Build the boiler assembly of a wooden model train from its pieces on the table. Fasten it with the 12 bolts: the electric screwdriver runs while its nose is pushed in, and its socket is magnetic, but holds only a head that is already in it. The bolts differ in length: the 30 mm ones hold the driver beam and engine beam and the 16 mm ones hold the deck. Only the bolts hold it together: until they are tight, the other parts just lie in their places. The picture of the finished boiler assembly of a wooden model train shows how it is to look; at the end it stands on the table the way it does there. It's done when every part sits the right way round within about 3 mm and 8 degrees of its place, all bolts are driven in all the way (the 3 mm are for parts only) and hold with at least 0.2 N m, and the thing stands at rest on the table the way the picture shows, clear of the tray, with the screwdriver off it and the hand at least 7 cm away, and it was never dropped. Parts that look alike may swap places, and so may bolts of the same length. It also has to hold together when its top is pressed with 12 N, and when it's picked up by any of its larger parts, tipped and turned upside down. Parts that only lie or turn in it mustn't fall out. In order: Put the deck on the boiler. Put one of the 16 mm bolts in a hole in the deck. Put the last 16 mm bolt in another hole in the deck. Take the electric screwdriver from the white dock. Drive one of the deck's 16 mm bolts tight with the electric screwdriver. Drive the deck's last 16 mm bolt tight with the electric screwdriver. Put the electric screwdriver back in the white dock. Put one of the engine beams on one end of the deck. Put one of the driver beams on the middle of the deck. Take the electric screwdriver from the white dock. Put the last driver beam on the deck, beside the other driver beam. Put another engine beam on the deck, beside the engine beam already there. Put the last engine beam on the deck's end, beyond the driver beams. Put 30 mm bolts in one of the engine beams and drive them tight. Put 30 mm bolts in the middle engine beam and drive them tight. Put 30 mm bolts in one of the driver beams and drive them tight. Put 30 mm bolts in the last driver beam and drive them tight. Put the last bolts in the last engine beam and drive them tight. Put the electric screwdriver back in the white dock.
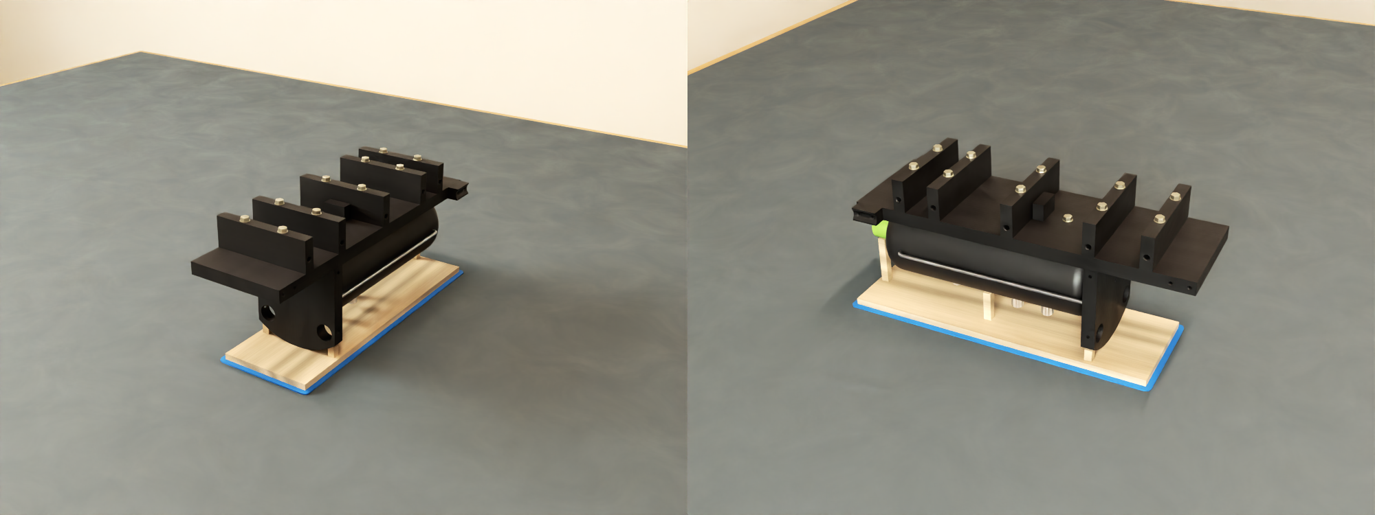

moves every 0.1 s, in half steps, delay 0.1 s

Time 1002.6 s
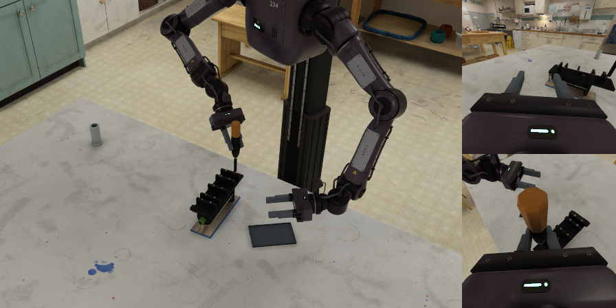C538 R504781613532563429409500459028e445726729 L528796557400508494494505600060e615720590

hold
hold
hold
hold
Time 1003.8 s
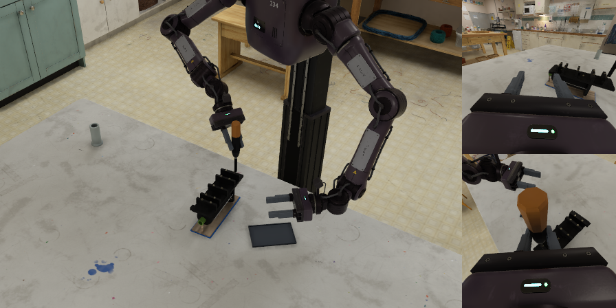C538 R504781612532562429409500459028e445727729 L528796557400508494494505600060e615720590

hold
hold
hold
R497522503
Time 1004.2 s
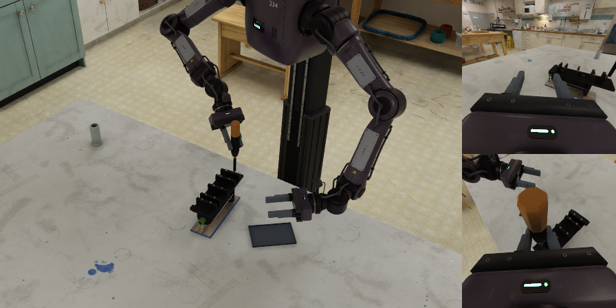C538 R505781613533563429409501459028e445726729 L528796558400508494494505600060e615720590

hold
hold
hold
hold
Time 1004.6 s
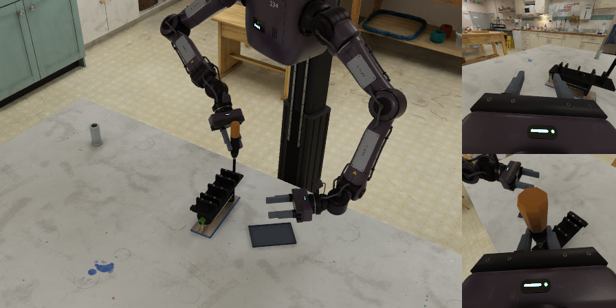C538 R503781613531563429409499460028e445726729 L528796557400508494494505600060e615720590

hold
R498498499499500502500
R491498500502502505500
hold
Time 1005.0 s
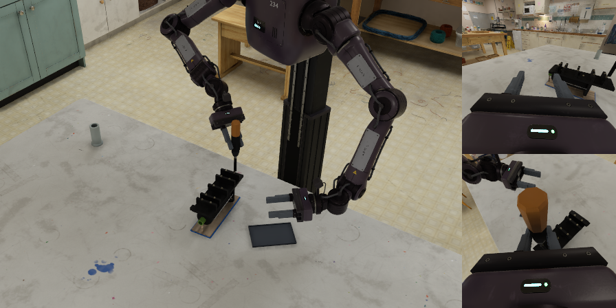C538 R504780613532564430409500459028e445726729 L528796557400508494494505600060e615720590

hold
R499504506
hold
hold
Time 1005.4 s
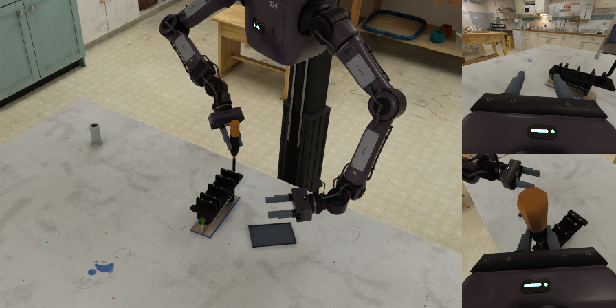C538 R504780613531564430409500459028e445726729 L528796557400508494494505600060e615720590

hold
R500506504
R499510506504500502500
R501516507505500502500
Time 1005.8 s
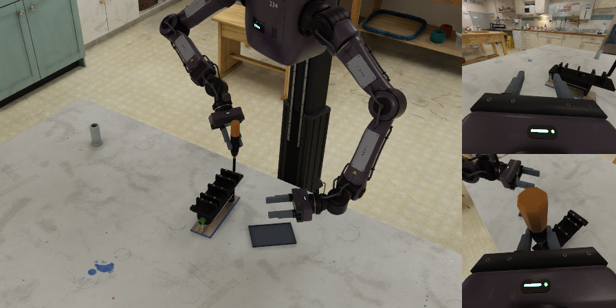C538 R504781613531564430409500459028e445726728 L528796557400508494494505600060e615720590

R501518507
R499516508
R494518508
R492520508505500504500
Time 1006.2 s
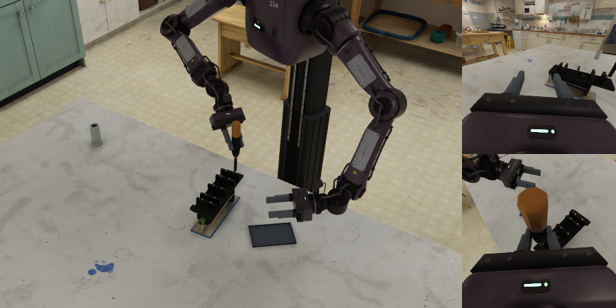C538 R505781613532564430409501459028e445726728 L528796557400508494494505600060e615720590

hold
hold
hold
R493522510
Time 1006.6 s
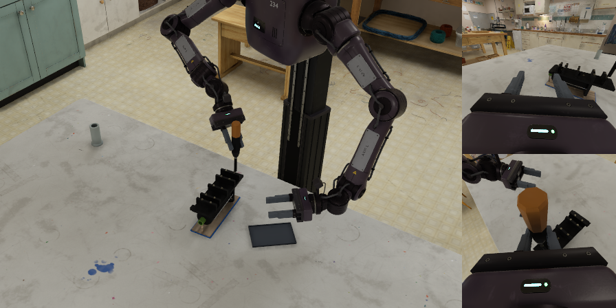C538 R505781613532563430409501459028e445726729 L528796557400508494494505600060e615720590

hold
hold
hold
hold
